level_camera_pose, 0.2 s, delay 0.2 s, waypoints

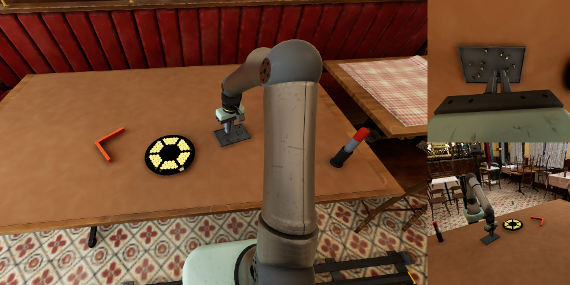R 67 619 589, 0 100 0, -89 0 -45, 7. Base. Camera 651, 0 77 64, 100 0 0
R517655397500600500411500455007 B500500500

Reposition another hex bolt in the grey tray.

R514655400500600500401500511008
